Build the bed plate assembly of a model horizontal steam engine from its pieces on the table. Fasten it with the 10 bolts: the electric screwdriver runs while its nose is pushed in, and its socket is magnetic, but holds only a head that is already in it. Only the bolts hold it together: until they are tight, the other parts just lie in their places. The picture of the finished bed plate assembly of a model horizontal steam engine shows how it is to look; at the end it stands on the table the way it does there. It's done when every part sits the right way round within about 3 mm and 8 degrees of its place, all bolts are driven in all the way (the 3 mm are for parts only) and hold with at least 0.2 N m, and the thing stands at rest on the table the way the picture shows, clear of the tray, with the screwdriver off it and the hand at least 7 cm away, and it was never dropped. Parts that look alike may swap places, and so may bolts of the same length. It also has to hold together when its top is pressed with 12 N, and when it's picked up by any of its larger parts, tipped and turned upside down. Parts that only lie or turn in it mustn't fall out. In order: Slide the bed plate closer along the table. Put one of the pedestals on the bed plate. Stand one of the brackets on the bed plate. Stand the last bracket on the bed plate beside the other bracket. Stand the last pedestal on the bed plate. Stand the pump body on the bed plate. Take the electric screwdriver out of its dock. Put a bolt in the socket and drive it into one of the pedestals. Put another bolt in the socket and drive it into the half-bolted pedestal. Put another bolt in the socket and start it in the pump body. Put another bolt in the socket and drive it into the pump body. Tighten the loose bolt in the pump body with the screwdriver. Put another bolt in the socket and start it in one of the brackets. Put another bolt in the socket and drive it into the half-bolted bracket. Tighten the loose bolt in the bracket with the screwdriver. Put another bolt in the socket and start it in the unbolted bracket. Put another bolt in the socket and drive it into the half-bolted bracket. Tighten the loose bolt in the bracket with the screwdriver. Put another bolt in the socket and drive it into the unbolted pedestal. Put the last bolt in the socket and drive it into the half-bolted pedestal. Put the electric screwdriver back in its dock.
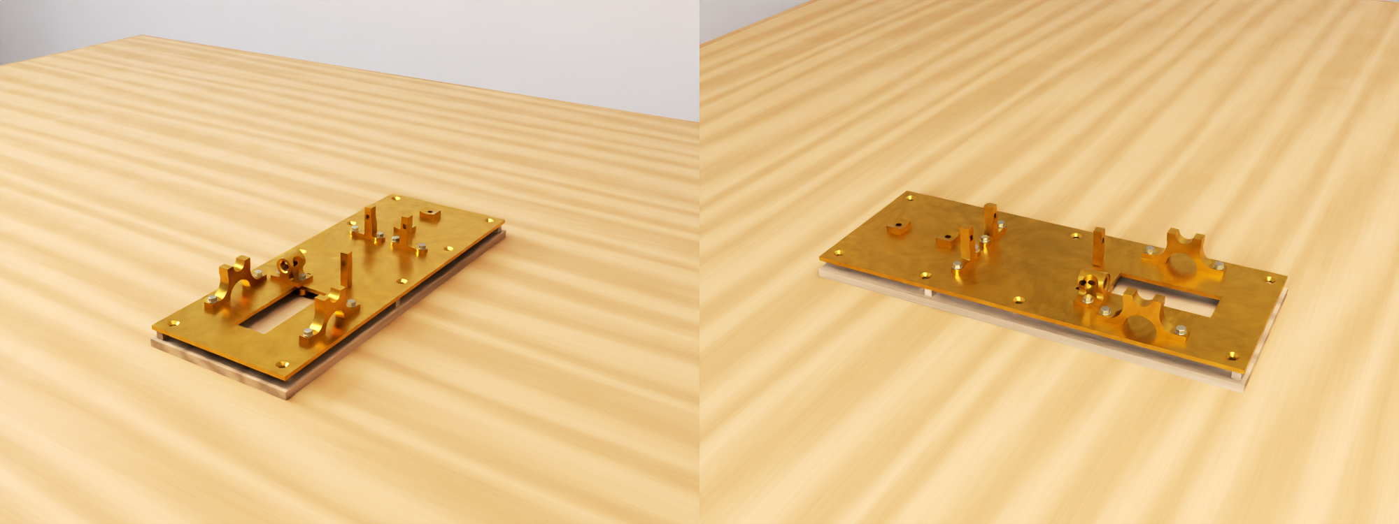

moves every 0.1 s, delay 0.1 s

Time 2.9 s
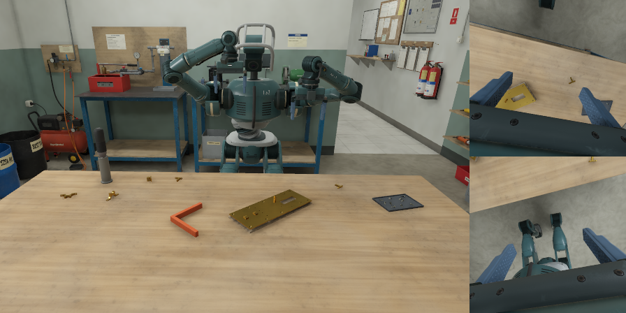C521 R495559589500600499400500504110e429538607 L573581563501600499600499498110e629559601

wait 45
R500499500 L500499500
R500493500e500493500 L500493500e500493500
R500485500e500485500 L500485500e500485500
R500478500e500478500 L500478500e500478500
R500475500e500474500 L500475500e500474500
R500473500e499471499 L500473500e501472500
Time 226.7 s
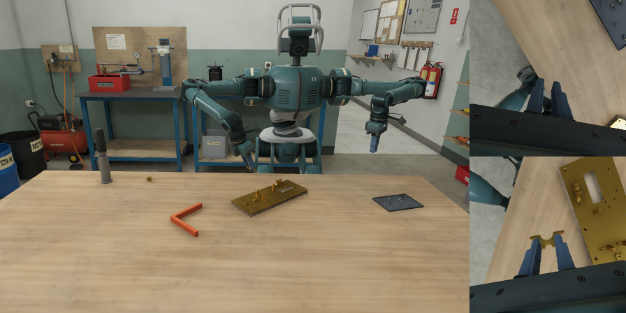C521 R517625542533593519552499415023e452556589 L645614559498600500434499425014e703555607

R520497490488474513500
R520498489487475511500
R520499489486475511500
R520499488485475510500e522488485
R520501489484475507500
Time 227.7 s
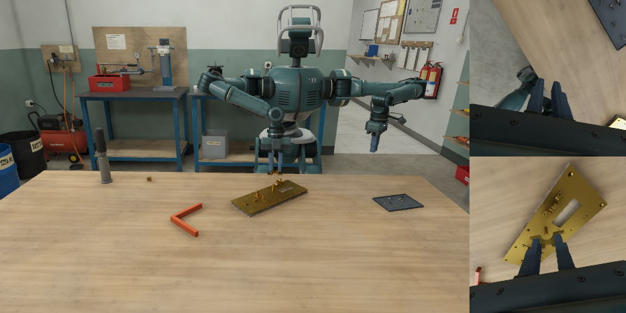C521 R540625529502594467600499503023e473546570 L645614559498600500434499425014e703556607

R520505491483475497500
R520506491483475496500
R520507490484476494500
R518507491486478493500
R514506492488481494500
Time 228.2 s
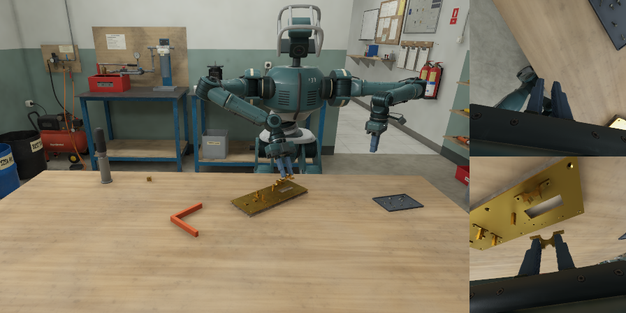C521 R551629523530579447588498547023e470553572 L645614559498600500434499425014e703556607

R510506494491486496500e494512503
R506507497495492497500
R503506499497496498500
hold
hold
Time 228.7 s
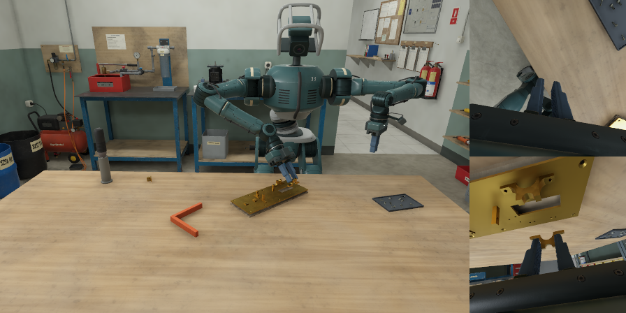C521 R554632521542572445580500560023e468558573 L645614559498600500434499425014e703555607

R500500500
hold
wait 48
R500505497
R500511494499500499500
R500514495
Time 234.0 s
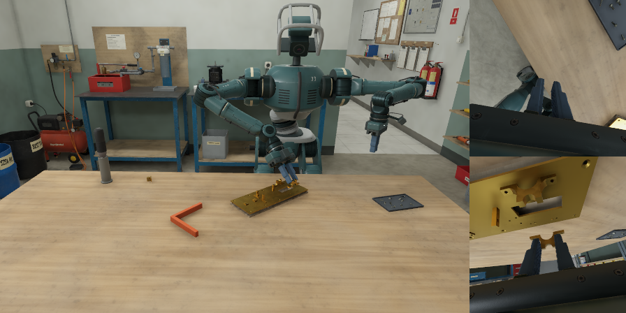C521 R554633520542572445580500560023e468559572 L645614559498600500434499425014e703555607

R500513498
R500510500
R500507501
R500505500e499509502
R500504500
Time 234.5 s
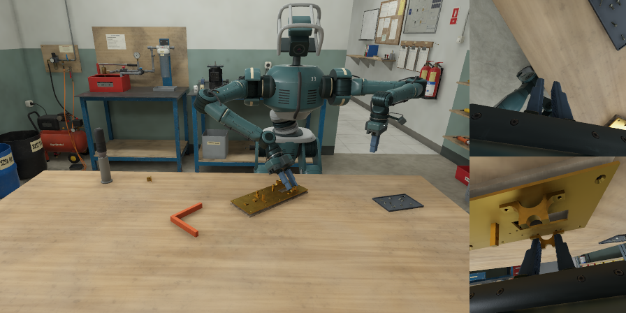C521 R554639519543571444580499560023e468565573 L645614559498600500434499425014e703555607

hold
hold
hold
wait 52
R500500499500501500515
R500500499500501500509
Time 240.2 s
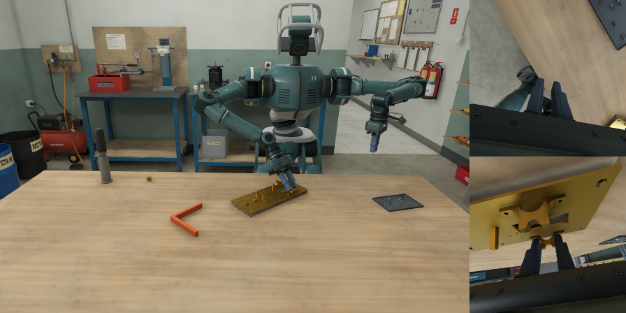C521 R554640519542571444580499560023e468566573 L645614559498600500434499425014e703555607

hold
hold
R499498502
R496494506
R492489510
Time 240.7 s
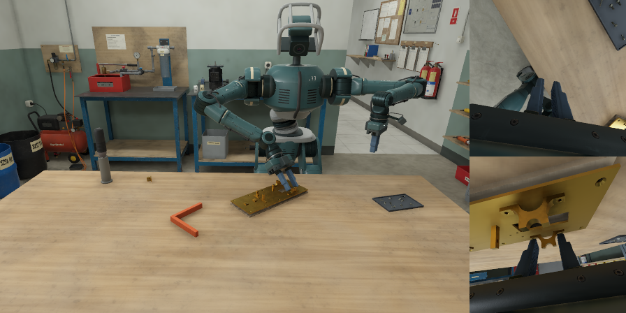C521 R553638520542571444580500560032e467566574 L645614559498600500434499425014e703555607

R491484513
R491483512
R493487509
R496493506
R498498503
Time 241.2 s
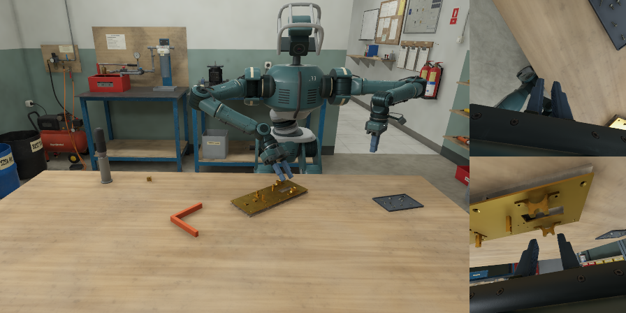C521 R549631526542571444580500560032e461562578 L645614559498600500434499425014e703555607

R500500501
hold
hold
R500500500
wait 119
R498499500500499500500
R490497502501497501500
R480496503502495502500
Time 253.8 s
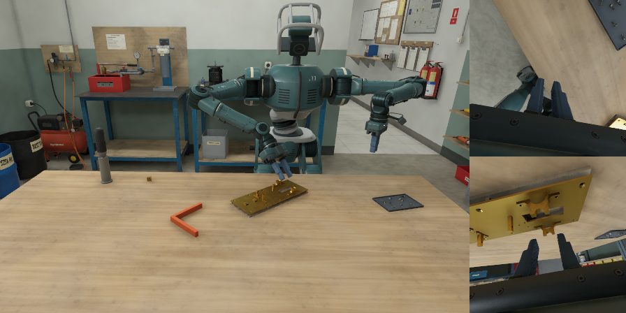C521 R548631526543571445580499561032e461561579 L645614559498600500434499425014e703555607

R470495505504493504500e482483520
R461496507505491505500e479482527 Le500502500
R455496508505489505500e479480530
R453496510506489506495
R453494509505489506500e482492533
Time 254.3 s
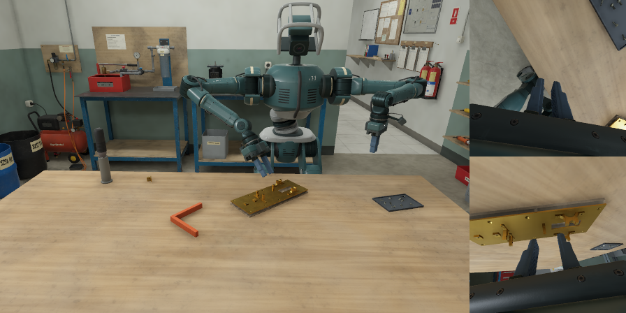C521 R526628530544580459568500574027e449550594 L645614559498600500434499425014e703554607

R453497510505488506500e481511536
R452497511505488507500e483518535
R449497512505487507500
R447499513505487507500
R446499512505487508500
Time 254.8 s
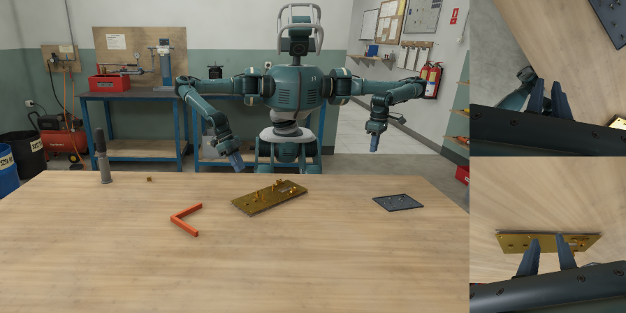C521 R498626536541588476549500587027e440556613 L645614559498600500434499425014e703555607

R446500510504487509500
R446501509504487509500
R446501508503487509500
R446502508503487509500
R445502509503487509500
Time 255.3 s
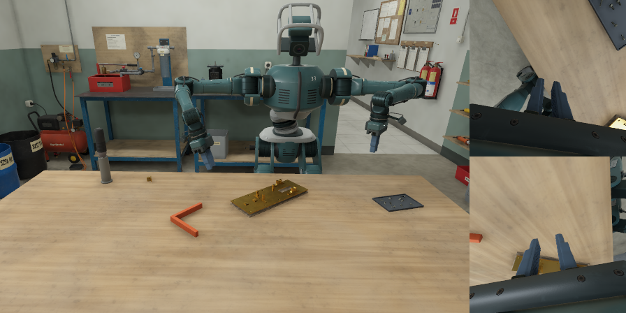C521 R469626541531595491527501596027e439557619 L645614559498600500434499425014e703555607

R444501509502487509500
R444502510502487510500
R446503510501487510500
R446505509501487510500
R445506510500488510500
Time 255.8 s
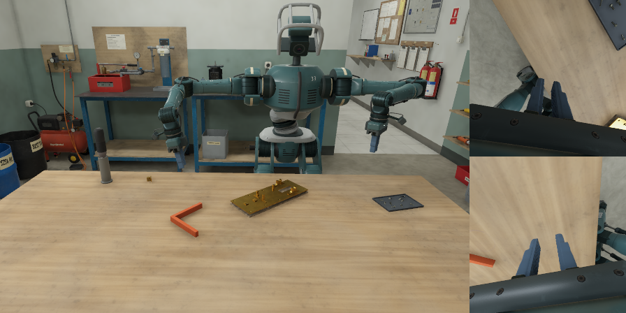C521 R438628546516599499502500600027e439558621 L645614559498600500434499425014e703555607

R445506509500488509500
R447506509500487509500
R453505508499488509500e501497497
R460505507499490507500
R473508504499494505500
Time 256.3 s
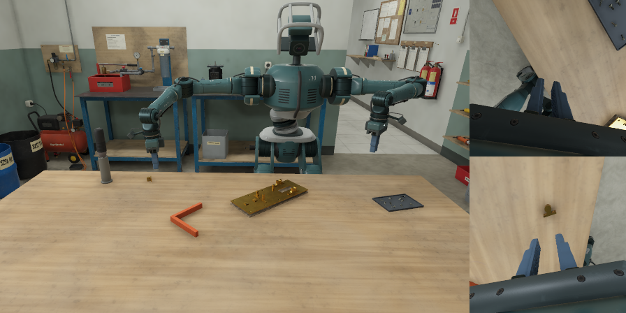C521 R411630551501600500480500598027e439557620 L645614559498600500434499425014e703554607

R487513502500497503500
R496510501
hold
hold
hold
hold
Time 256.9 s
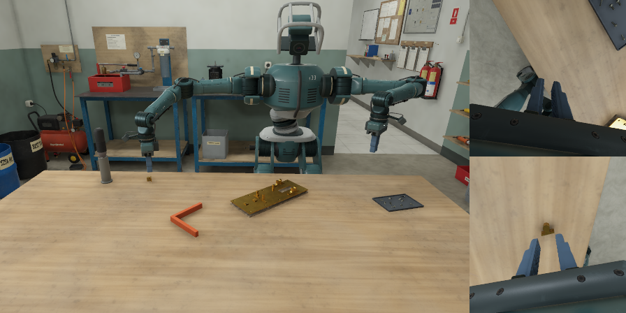C521 R408634552498600500478500597027e439558619 L645614559498600500434499425014e703555607

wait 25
R498504500
R495511499500499500500
R494517499500498501500
R494520500499498501500
R496519501
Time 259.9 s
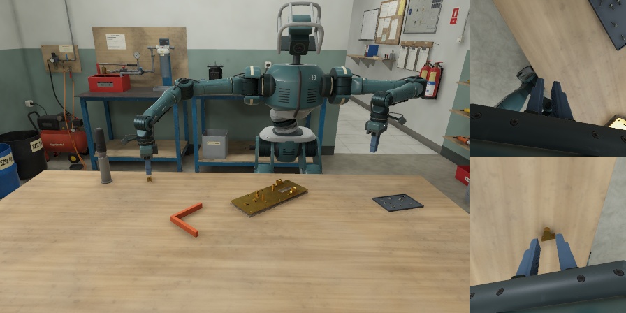C521 R406640552498600500476500597027e440559616 L645614559498600500434499425014e703555607

R499515500
R500511500
R500507500
hold
R500501500
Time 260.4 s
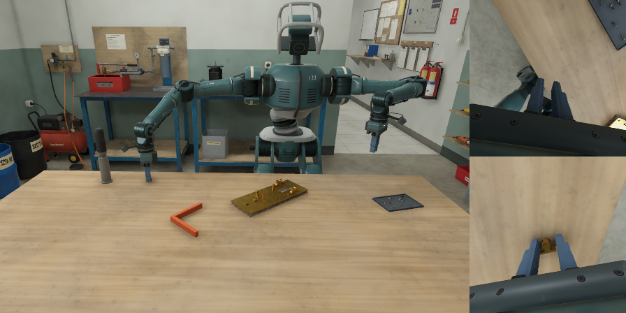C521 R406646552498600499475500597027e440561614 L645614559498600500434499425014e703555607

R500500500500500500473
hold
hold
hold
hold
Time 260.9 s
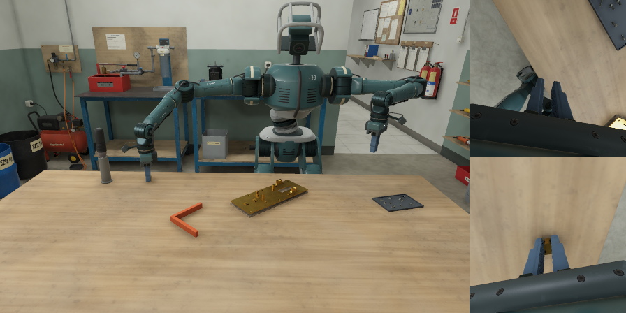C521 R405646552498600499475500597012e440561614 L645614559498600500434499425014e703555607

hold
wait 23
R500497500
R500489500
R504480499
R517473499501501500500
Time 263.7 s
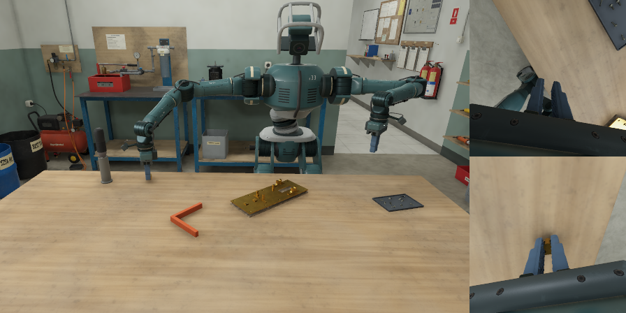C521 R406643552497600499475500597012e440560615 L645614559498600500434499425014e703555607

R530471498501502500500
R538472497500503500500
R542475497500504499500
R548478497500504499500
R552483496500504499500
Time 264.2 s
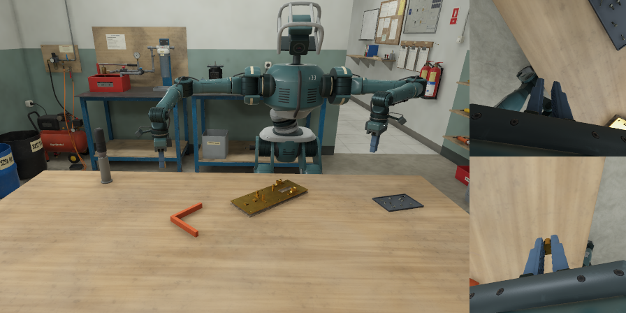C521 R427627550497600499481500598012e438558625 L645614559498600500434499425014e703555607

R554488496501505500500
R553492496501505500500
R552495496500504499500
R551498497500504499500
R552502498500504499500e503494483
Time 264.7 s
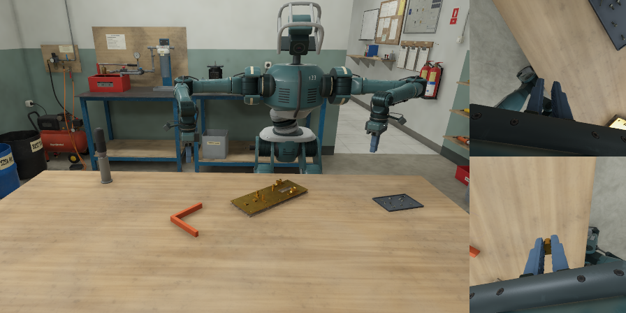C521 R456622548497600500490500599012e439557621 L645614559498600500434499425014e703555607

R551505498500505499500 Le500500500
R551508497500505499500e506496475
R551510497500504500500 Le500502500
R552513497500504500500e511496467
R550518498500504500500 Le500503500
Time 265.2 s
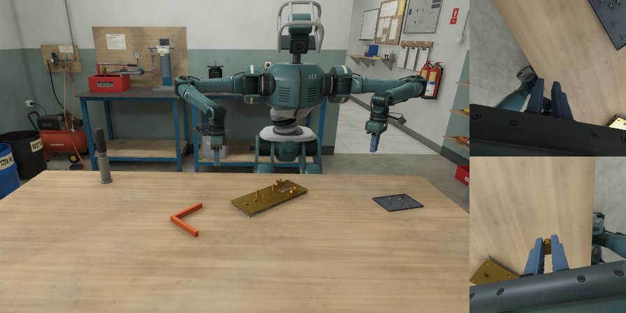C521 R482626547497600500497500600012e441555610 L645614560498600500434499425014e703554607

R546521497500504499500e516501465
R538524499500503499500
R525523498499502500500
R513523500500501500500
R505518499
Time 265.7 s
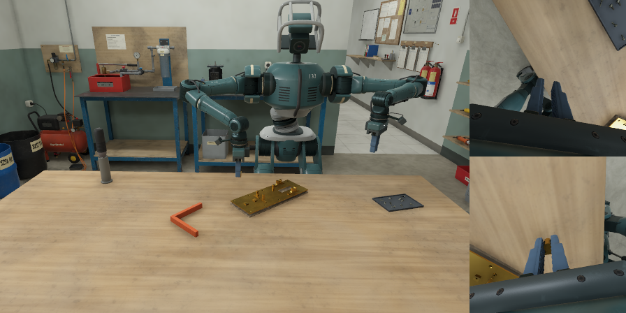C521 R502640546497600500503500600012e450558592 L645614559498600500434499425014e703554607

R501513499
hold
R500501500
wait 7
R499501500
R499505499500501500500
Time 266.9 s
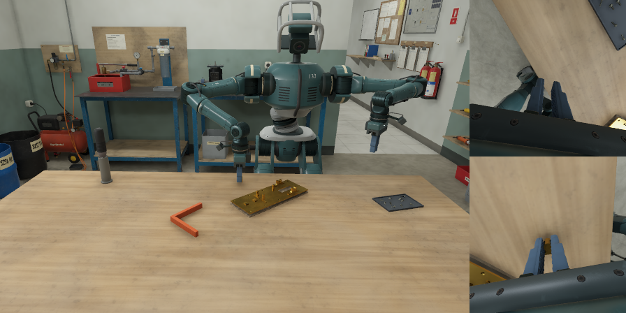C521 R503643546498600500503500600012e451560591 L645614559498600500434499425014e703554607

R499507499
R499507499
R499505499
hold
hold
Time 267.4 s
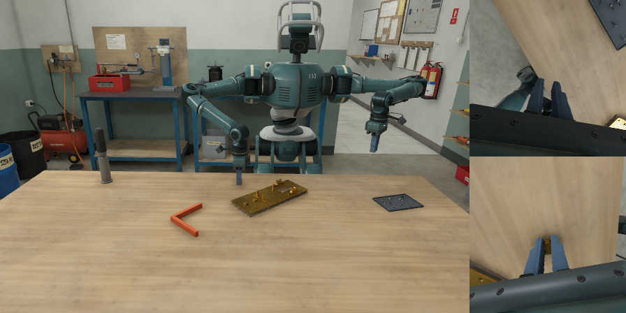C521 R502646545498600500504500600012e451561591 L645614559498600500434499425014e703554607

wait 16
R500501500500500500514
R500501500500500500513
hold
hold
R500499500
R499492500
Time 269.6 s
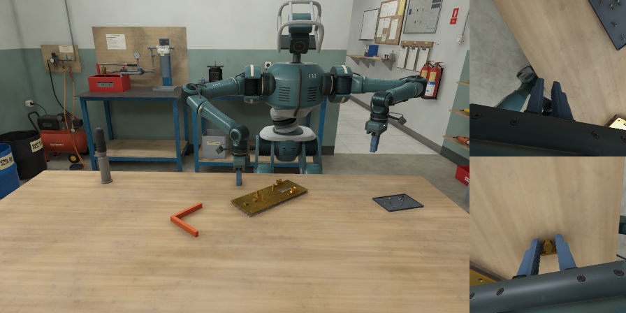C521 R502646545498600500504500600025e451561591 L645614559498600500434499425014e703554607

R499484500
R500483500
R501486500
R500492500
R500497501
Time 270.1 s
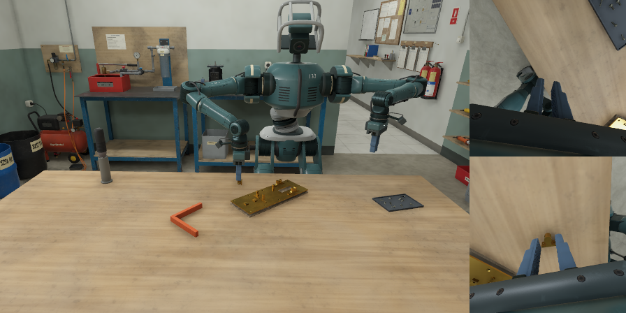C521 R502639545498600500504500600025e450558592 L645614559498600500434499425014e703554607

hold
hold
hold
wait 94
R500500500500500499505
R498498499499500496500
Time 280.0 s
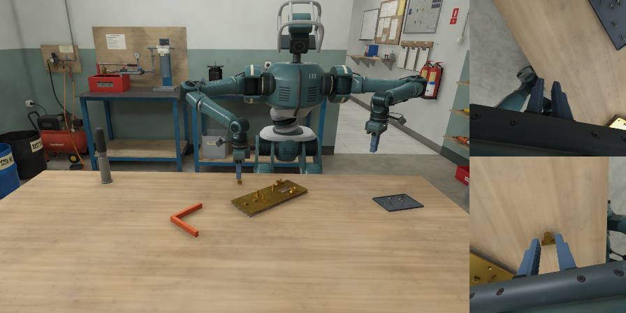C521 R502639545498600500504500600029e450558593 L645614559498600500434499425014e703554607

R497495499499500492500
R495492499500500487497
R493489499500500482500
R491488500500500478500
R489489501500501474500
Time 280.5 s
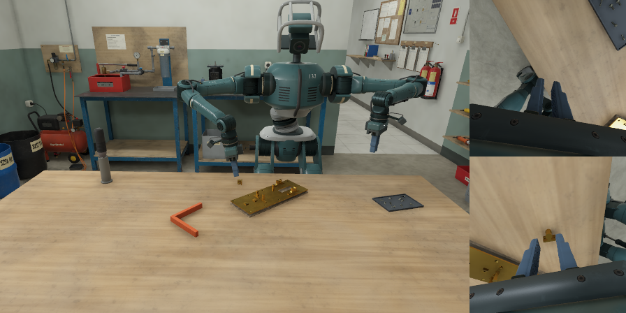C521 R499634545526597500504499600027e443559605 L645614559498600500434499425014e703554607

R488495501499501473500
R488502500499500473500
R491506500499500477500
R493506500499500481500
R498506500499500488500
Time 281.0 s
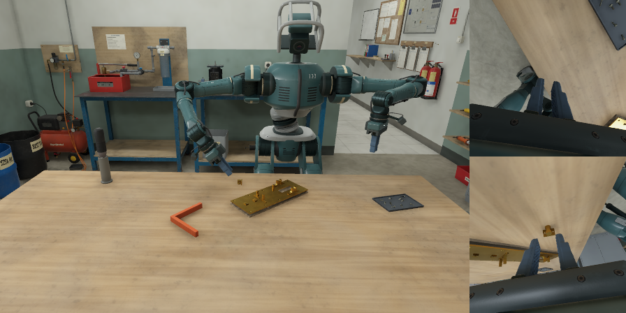C521 R493635545566575498504499600027e440562614 L645614559498600500434499425014e703554607

R504507500499500494500
R506506500
hold
hold
hold
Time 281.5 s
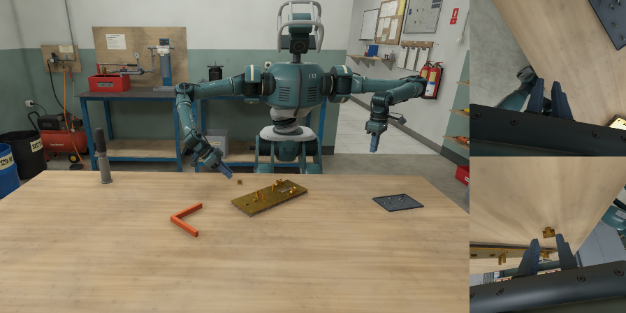C521 R495638545570572497504499600027e441563613 L645614559498600500434499425014e703554607

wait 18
R502502500500501500500
R509507500500503500500
R515511501501504500500
R516512500501504500500
R513512499
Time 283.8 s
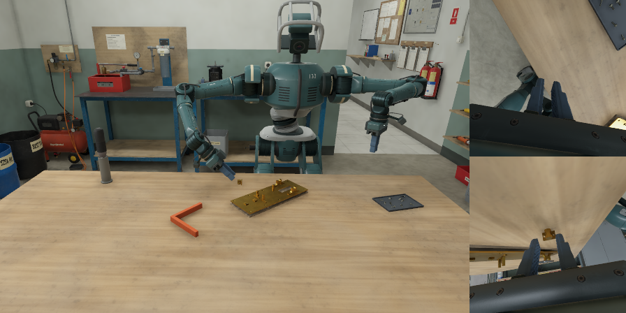C521 R499641545569572495509499600027e441565612 L645614559498600500434499425014e703554607

R510510500e502501493
R507508500
R505504499
R503503500
hold
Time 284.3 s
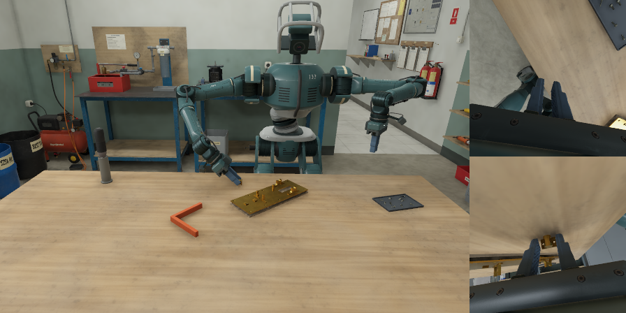C521 R504645545569572494510499599027e442566609 L645614559498600500434499425014e703554607

hold
R500501500500501500473
hold
R500501500500500500500
hold
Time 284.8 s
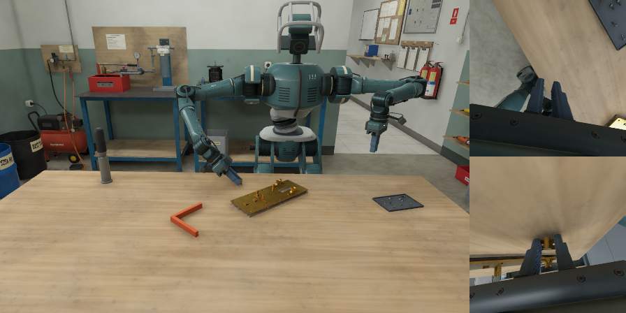C521 R504645545569572493511499599014e442566609 L645614559498600500434499425014e703554607

hold
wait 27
R500494500
R501485500500501500500
R503478497501506504500
R507476495503512508500
